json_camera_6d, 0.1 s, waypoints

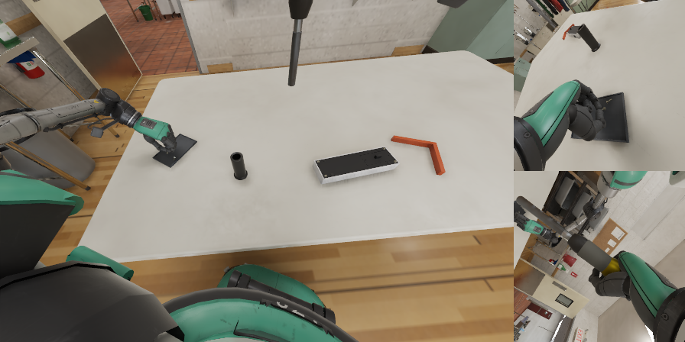R 10 -274 161, -58 -60 56, -80 55 -24, 0, tips 35 61 104, 20 35 71, 6 35 71, -9 30 66, -22 29 64. L -329 -74 643, 9 58 81, -99 -5 15, 0, tips 18 -40 106, 19 -53 108, 6 -43 70, -10 -41 63, -21 -39 57. Base. Head 20 46. Camera 488, -6 -57 -82
{"right": {"position": [0.010, -0.274, 0.161], "rotation": [0.162, 0.586, 0.794, -0.801, 0.549, -0.241], "gripper": 0.000, "thumb": [0.035, 0.061, 0.104], "index": [0.020, 0.035, 0.071], "middle": [0.006, 0.035, 0.071], "ring": [-0.009, 0.030, 0.066], "little": [-0.022, 0.029, 0.064]}, "left": {"position": [-0.329, -0.074, 0.643], "rotation": [-0.133, 0.814, -0.565, -0.987, -0.055, 0.153], "gripper": 0.000, "thumb": [0.018, -0.040, 0.106], "index": [0.019, -0.053, 0.108], "middle": [0.006, -0.043, 0.070], "ring": [-0.010, -0.041, 0.063], "little": [-0.021, -0.039, 0.057]}, "base": [0.000, 0.000, 0.000], "head": [0.348, 0.804]}

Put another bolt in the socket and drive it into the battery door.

{"right": {"position": [0.009, -0.274, 0.161], "rotation": [0.163, 0.591, 0.790, -0.804, 0.543, -0.241], "gripper": 0.000, "thumb": [0.034, 0.064, 0.103], "index": [0.021, 0.044, 0.056], "middle": [0.004, 0.044, 0.054], "ring": [-0.011, 0.043, 0.053], "little": [-0.022, 0.039, 0.048]}, "left": {"position": [-0.333, -0.077, 0.637], "rotation": [-0.044, 0.821, -0.569, -0.995, 0.017, 0.102], "gripper": 0.000, "thumb": [0.018, -0.042, 0.105], "index": [0.020, -0.050, 0.107], "middle": [0.006, -0.043, 0.071], "ring": [-0.010, -0.041, 0.063], "little": [-0.021, -0.039, 0.058]}, "base": [0.000, 0.000, -0.001], "head": [0.347, 0.815]}
